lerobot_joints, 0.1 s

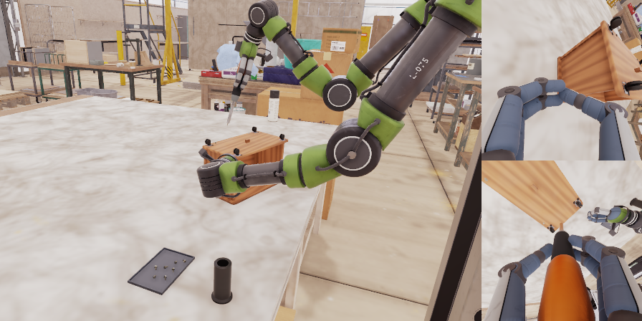R joints -1 31 106 -20 -108 -123, 640 -204 392, 16 29 -94, -50 85 18, 19, tips 0 -19 145, 12 18 146, -12 17 147. L joints -4 19 54 88 -79 35, 635 -11 129, 47 -67 -57, -39 -74 55, 0, tips 0 5 129, 12 -4 131, -12 -5 131. Torso joints 715. Base. Camera 247 913 565, 30 -89 -35, -94 -33 4
{"right_j1.pos": -1.4, "right_j2.pos": 30.6, "right_j3.pos": 106.3, "right_j4.pos": -20.4, "right_j5.pos": -108.0, "right_j6.pos": -123.3, "right_grip.pos": 15, "right_thumb_x.pos": 0.0, "right_thumb_y.pos": -19.1, "right_thumb_z.pos": 145.2, "right_index_x.pos": 11.5, "right_index_y.pos": 17.9, "right_index_z.pos": 145.9, "right_middle_x.pos": -11.5, "right_middle_y.pos": 16.9, "right_middle_z.pos": 146.5, "left_j1.pos": -3.5, "left_j2.pos": 19.1, "left_j3.pos": 53.9, "left_j4.pos": 88.2, "left_j5.pos": -79.1, "left_j6.pos": 35.4, "left_grip.pos": 0, "left_thumb_x.pos": 0.0, "left_thumb_y.pos": 4.8, "left_thumb_z.pos": 129.1, "left_index_x.pos": 11.5, "left_index_y.pos": -4.1, "left_index_z.pos": 130.6, "left_middle_x.pos": -11.5, "left_middle_y.pos": -4.7, "left_middle_z.pos": 130.8, "t1.pos": 714.6, "forward.pos": 0.0, "left.pos": 0.0, "turn_left.pos": 0.0}

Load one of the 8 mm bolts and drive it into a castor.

{"right_j1.pos": 3.0, "right_j2.pos": 33.3, "right_j3.pos": 106.2, "right_j4.pos": -23.8, "right_j5.pos": -108.2, "right_j6.pos": -132.4, "right_grip.pos": 4, "right_thumb_x.pos": 0.0, "right_thumb_y.pos": 1.1, "right_thumb_z.pos": 137.0, "right_index_x.pos": 11.5, "right_index_y.pos": 0.2, "right_index_z.pos": 138.2, "right_middle_x.pos": -11.5, "right_middle_y.pos": 0.8, "right_middle_z.pos": 139.4, "left_j1.pos": -3.5, "left_j2.pos": 19.0, "left_j3.pos": 54.0, "left_j4.pos": 88.2, "left_j5.pos": -79.0, "left_j6.pos": 35.4, "left_grip.pos": 0, "left_thumb_x.pos": 0.0, "left_thumb_y.pos": 4.7, "left_thumb_z.pos": 129.1, "left_index_x.pos": 11.5, "left_index_y.pos": -4.0, "left_index_z.pos": 130.7, "left_middle_x.pos": -11.5, "left_middle_y.pos": -3.4, "left_middle_z.pos": 130.1, "t1.pos": 714.7, "forward.pos": 0.0, "left.pos": 0.0, "turn_left.pos": 0.0}
